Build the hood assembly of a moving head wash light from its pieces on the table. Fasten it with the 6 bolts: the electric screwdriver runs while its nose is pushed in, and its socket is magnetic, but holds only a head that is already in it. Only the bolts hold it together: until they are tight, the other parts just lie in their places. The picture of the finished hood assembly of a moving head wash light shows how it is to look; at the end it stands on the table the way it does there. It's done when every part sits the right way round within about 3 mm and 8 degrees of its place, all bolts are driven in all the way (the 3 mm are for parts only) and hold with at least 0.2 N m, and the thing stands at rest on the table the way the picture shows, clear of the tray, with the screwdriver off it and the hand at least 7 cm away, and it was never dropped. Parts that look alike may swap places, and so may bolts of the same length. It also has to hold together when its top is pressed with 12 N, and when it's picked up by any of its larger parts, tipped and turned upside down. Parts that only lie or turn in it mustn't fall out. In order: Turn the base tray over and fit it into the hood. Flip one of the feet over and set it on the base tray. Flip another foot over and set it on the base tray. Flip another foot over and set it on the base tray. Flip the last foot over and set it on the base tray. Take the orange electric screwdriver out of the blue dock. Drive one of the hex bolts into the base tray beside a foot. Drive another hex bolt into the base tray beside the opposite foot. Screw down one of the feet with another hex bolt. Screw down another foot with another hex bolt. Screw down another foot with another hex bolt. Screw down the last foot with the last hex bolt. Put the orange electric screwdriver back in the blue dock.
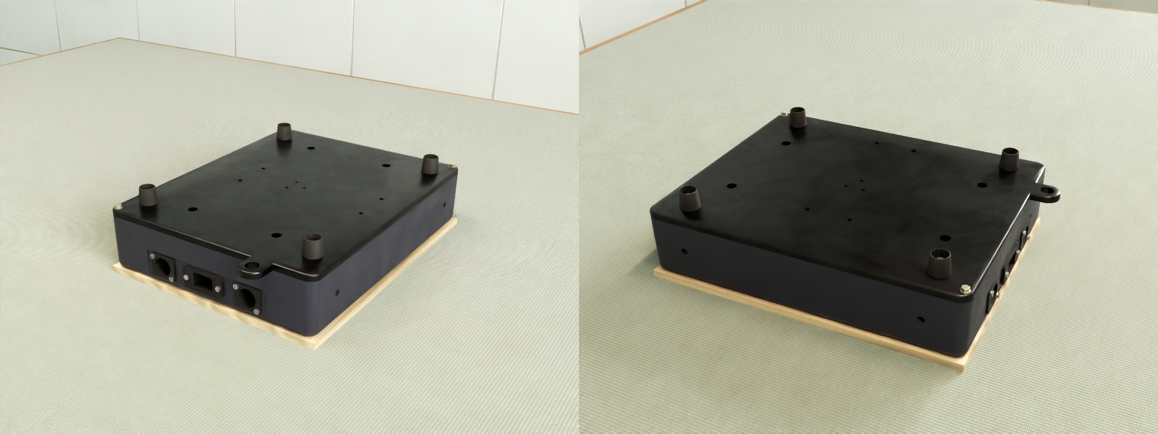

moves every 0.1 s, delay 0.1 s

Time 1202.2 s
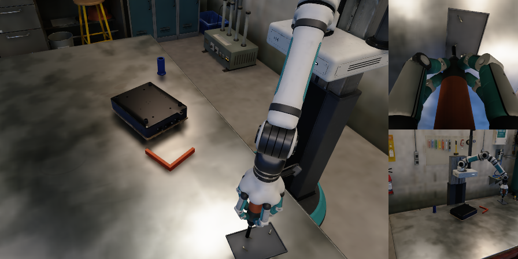C539 R541656360498600499450499414030t500478646i522494646m514520646r487520647l479494646e574526431

Rt498518490
Rt498518490
Rt498518490
Rt498518490
Rt498518490
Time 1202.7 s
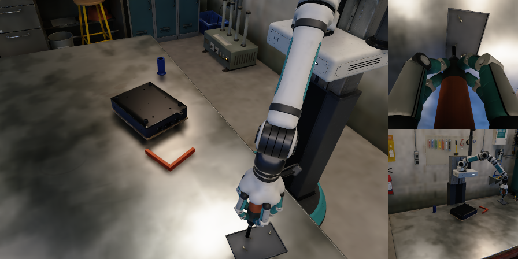C539 R541656360498600499450499414030t500478646i522494646m514520646r487520647l479494646e574526431

Rt498518490
Rt498518490
Rt498518490
Rt498518490
Rt498518490
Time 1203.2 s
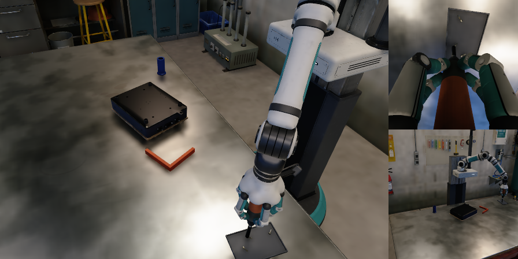C539 R541656360498600499450499414030t500478646i522494646m514520646r487520647l479494646e574526431

Rt498518490
Rt498518490
Rt498518490
Rt498518490
Rt498518490
Rt498518490
Rt498518490
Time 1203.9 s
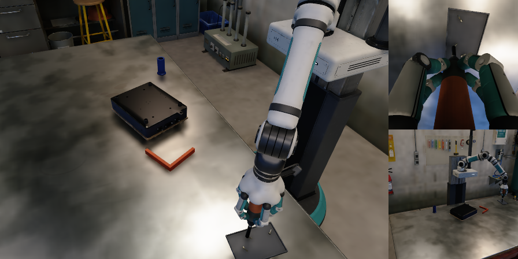C539 R541656360498600499450499414030t500478646i522494646m514520646r487520647l479494646e574526431

Rt498518490
Rt498518489
Rt498518489
Rt498518490
Rt498518490
Rt498518490
Rt498518490
Rt498518490
Rt498518490
Rt498518490
Rt498518490l529510480
Rt498518490
Rt498518490
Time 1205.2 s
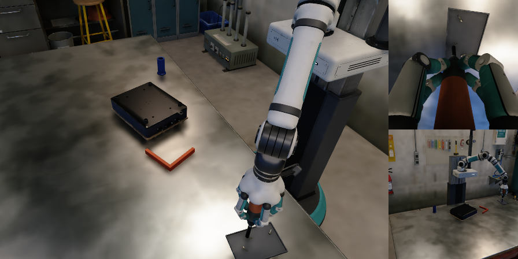C539 R541656360498600499450498414030t500478646i522494646m514520646r487520647l479494646e574526431

R502499501500502500500t498518490
R505499500500504500500t498518490
R508499499500506500500t498518490
R511499498500508500500t498518490
R513499498500509500500t498518490
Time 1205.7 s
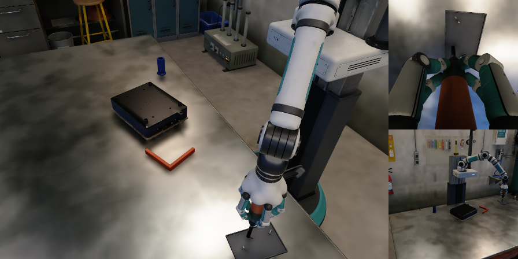C539 R543656359498600500444498417030t500478646i522494646m514520646r487520646l479494646e575526431

R514499499500510500500t498518490
R514499499500510500500t498518490
R513499499500510499500t498518490
R513499499499510499500t498518490
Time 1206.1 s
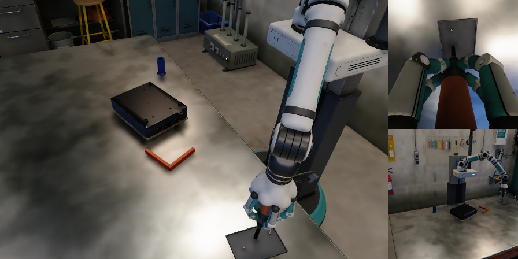C539 R549656358497600500432498426030t500478646i522494646m514520646r487520646l479494646e578525430

R513499498499510500500t498518490
R514498498500510500500t498518490l529510481
R514498498500510499500t498518490
R513498498500510499500t498518490
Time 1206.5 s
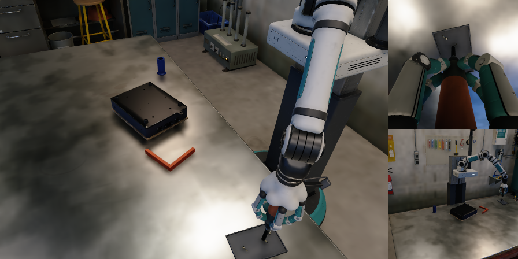C539 R554656357498600500422498437030t500478646i522494646m514520646r487520646l479494646e581524429

R512499498500510500500t498518490
R513499498499509500500t498518490
R514498498499509500500t498518490m476475477
R513498499500506500500t498518490
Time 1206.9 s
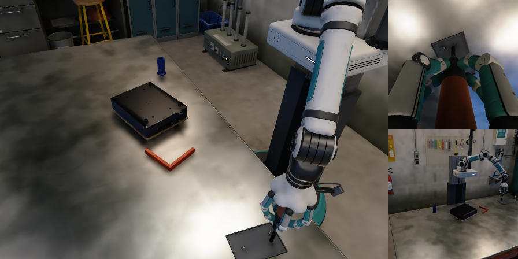C539 R560656356498600500414498449030t500478646i522494646m514520646r487520646l479494646e583524429

R511499499500503500500t498518490r524474477
R507499500t498518490
Rt498518490
Rt498518490
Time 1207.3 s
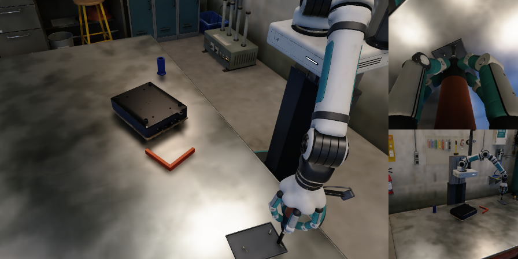C539 R563656355498600500412498453030t500478646i522494646m514520646r487520647l479494646e585524428

Rt498518490
Rt498518490
Rt498518490
Rt498518490i471512480
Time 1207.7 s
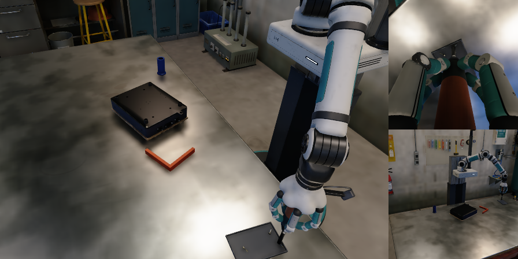C539 R563656355498600500412498453030t500478646i522494646m514520646r487520647l479494646e585524428

Rt498518490
Rt499518490
Rt499518490l529511481
Rt499518490
Rt499518490
Rt499518490
Rt499518490
Rt499518490
Rt499518490
Rt499518490
Rt499518490
Rt499518490
Rt499518490
Rt499518490
Rt499518490
Rt499518490
Rt499518490
Rt499518490
Rt499518490
Rt499518490
Rt499518490
Rt499518490
Rt499518490
Rt499518490
Rt499518490
Rt499518490
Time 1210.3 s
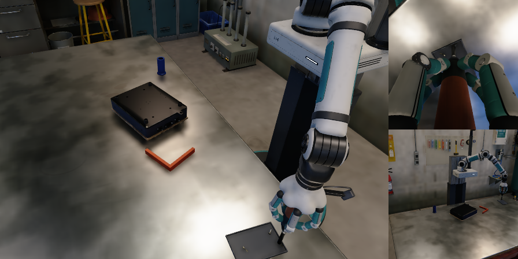C539 R563656355498600500412498453030t500478646i522494646m514520646r487520647l479494646e585524428

Rt499518490
Rt499518490
Rt499518490
Rt499518490
Rt499518490
Rt499518490
Rt499518490
Rt499518490
Rt499518490
R502498499500501500500t499518490
R504499497500503500500t499518490
R505499496500504500500t499518490
R506498497t499518490
R505498498499501499500t499518490
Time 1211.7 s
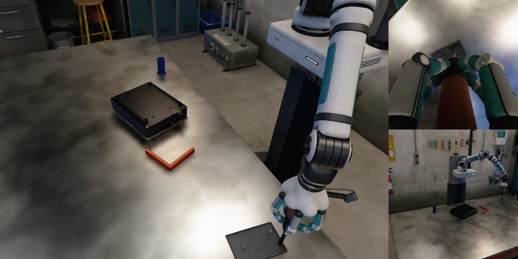C539 R564656354497600501410498456030t500478646i522494646m514520646r487520647l479494646e586525427

R504497500t499518490
R502496501t499518490l528511481
R502494501500500500500t499518490
R501492501t499518490
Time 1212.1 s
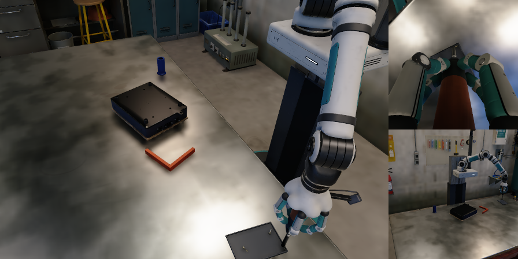C539 R566655353498600500410498457030t500478646i522494646m514520646r487520647l479494646e586525427

R501490501t499518490
R498492502500501498500t499518490
R493495503499503495500t499518490
R487497505498505490500t499518490
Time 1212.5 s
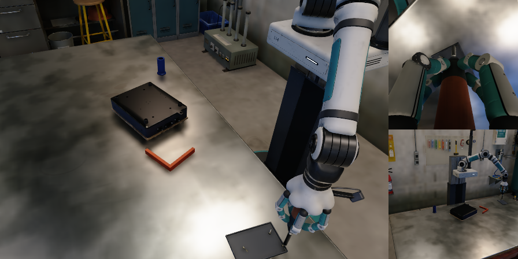C539 R566653353500600500409500458030t500478646i522494646m514520646r487520647l478494646e585523428

R481498507497507485500t499518490
R476500511496509481500t499518490i471511480
R472502514494510478500t499518490
R472504517492511477500t499518490
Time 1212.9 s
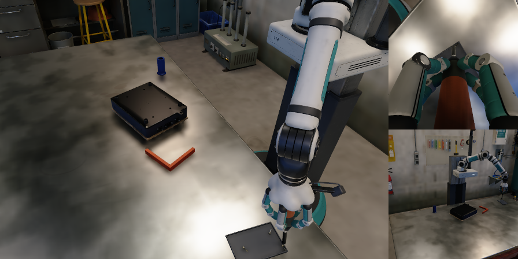C539 R558654356523597495407520468030t500478646i522494646m514520646r487520647l478494646e572526432

R474508520491512477500t499518490
R478511522489513478500t499518490
R481513524488514479500t499518490
R485513527487515480500t499518490
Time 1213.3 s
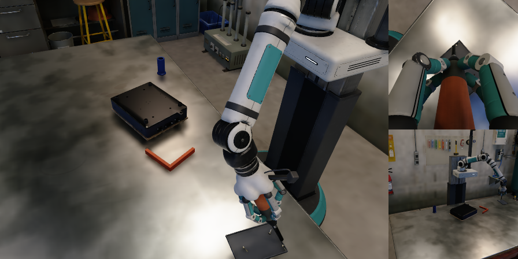C539 R548658363550583475414546479030t500478646i522494646m514520646r487520647l478494646e556533438

R488514528486516482500t499518490
R493516528486517483500t499518490
R497516528486518485500t499518490
R501515526487519487500t499518490
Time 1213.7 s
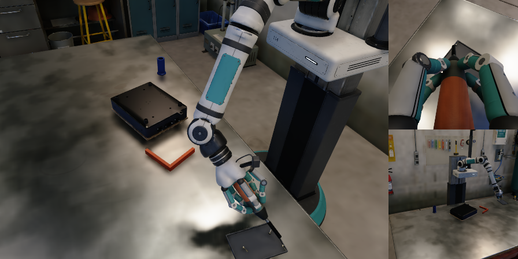C539 R544664374560560448425565488030t500478646i522494646m514520646r487520647l478494646e544541446

R504514524488519490500t499518490
R505514518491515493500t499518490i472511481
R505512510495509496500t499518490
R503508504t499518490r524473476
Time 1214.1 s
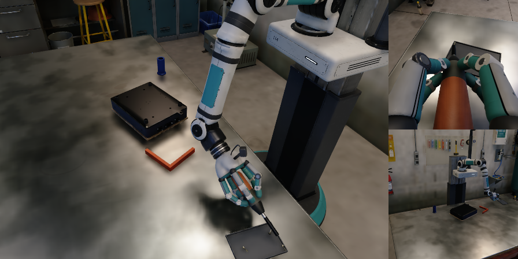C539 R545669381553544427431572494030t500479646i522495646m513520646r487520647l478494646e539546450

R502503502t499518490
Rt499518490
Rt499518490
Rt499518490i472510481l529512481
Rt499518490
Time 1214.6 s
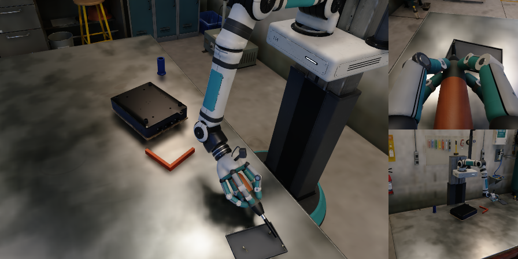C539 R545672382551542425432573495030t500479646i522495646m513520646r487520647l478494646e539549450

Rt499518490
Rt499518490l529512480
Rt499518490
Rt499518490
Rt499518490
Rt499518490
Rt499518490i472510482m478474477
Rt499518490l529513480
Rt499518490
Rt499518490
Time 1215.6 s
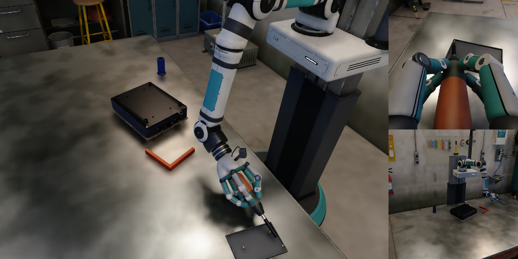C539 R545672382551542425432573495030t500479646i522495646m513520646r487520647l478494647e539549450

Rt499518490
Rt499518490
Rt499518490
Rt499518490
Rt499518490
Rt499518490
Rt499518490
Rt499518490r524472475
Rt499518490i473509482
Rt499518490
Rt499518490
Rt499518490
Rt499518490
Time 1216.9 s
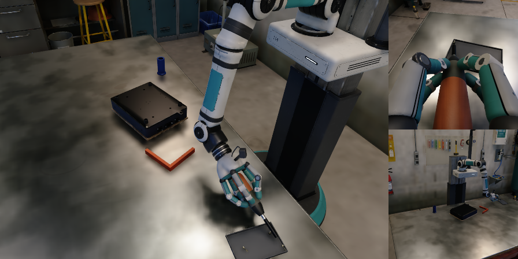C539 R545672382551542425432573495030t500479646i522494646m513520646r487520647l478494647e539549450

Rt499518490
Rt499518490
Rt499518490
Rt499518490
Rt499518490
R501499501t499518490l529513479
R502500498t499518490i473510483r523472475
R503502496t498518490
R504504495t498518490
R505504496t498518490
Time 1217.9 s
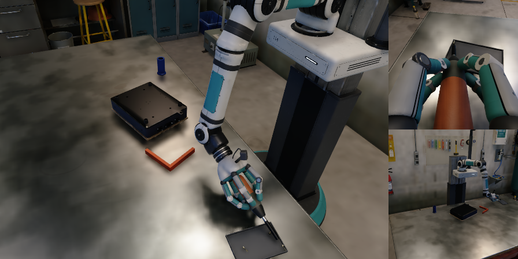C539 R546674380551542425432573495030t500479646i522494646m513520646r487520647l478495646e539550448

R506503497t498518490
R505501498t498518490
R504500498t498518490
R504499497500501500500t498517490
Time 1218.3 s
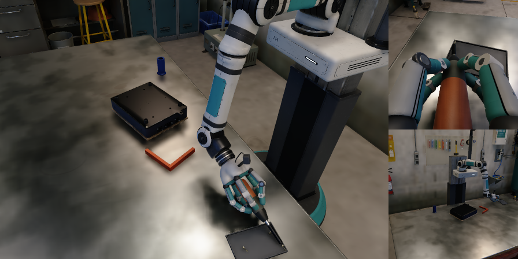C539 R548675378551542425432573495030t500479646i522494646m513520646r487520647l478495646e540552447

R503499497501501499500t498517490m478474477
R502498498503502496500t498517490
R501498499508506488500t498517490
R501499499513510480500t498517490
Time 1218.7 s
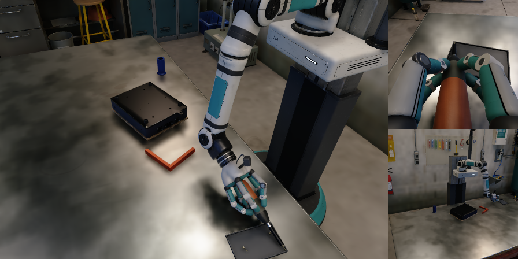C539 R549675377551542425436577499030t500479646i522494646m514520646r487520647l478495646e541552446

R501499500516512475500t498517490
R501499500516511476500t498517491
R502499500511507483500t498517491
R502499500504503494500t498517491
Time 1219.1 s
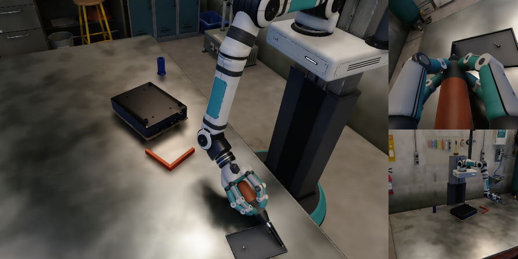C539 R549675377553541425465590525030t500479646i522494646m514520646r487521647l478495646e541553446

R502499501494496509500t498517491l530512480
R502499501487490520500t498517491
R502499501483487525500t498517490i474510483
R502499500483487527500t498517490m477474476r523471474l530512479
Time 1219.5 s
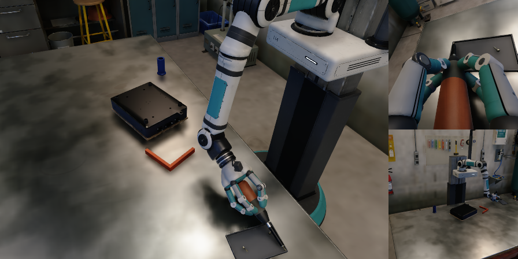C539 R549675377552541425446584508030t500479646i522494646m514520646r487521647l478495646e541552446

R502499500483487527500t498517490
R503499500483487527500t498517491
R503499500483487527500t498517491l529512480
R502499500484487526500t498517491i474510484
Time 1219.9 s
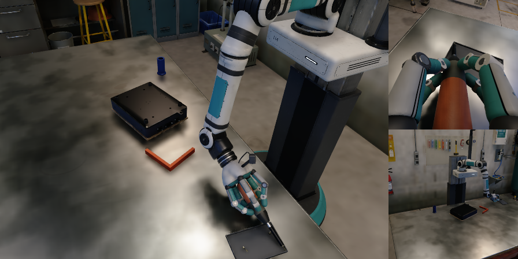C539 R549675377549542424420555478030t500479646i522495645m513520646r486520647l478494646e541552446

R502499500486489522500t498517491l529513480
R502499500490492516500t498517491i474509484m479474477
R501497501494496509500t498517491
R500495502498498503500t498518490
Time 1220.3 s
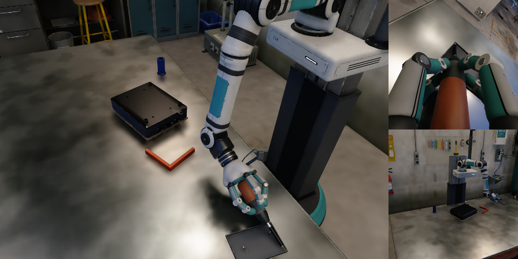C539 R549675377549542423413531462030t500478646i521495646m513520645r486520647l478494647e541551446

R498494503502501498500t498518490
R496493505504503493500t498518490m479474477
R495493507508506487500t498518490l529514479
R494493507512509482500t498518490
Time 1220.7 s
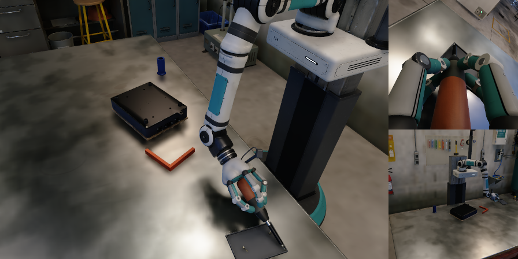C539 R548673378549542424414538465030t500478646i522494646m513520645r487520647l478494647e541550447

R494493508513510479500t498518490
R494494508513510480500t498518490l530513478
R495495507511508483500t498518490
R496495505509506487500t498518490
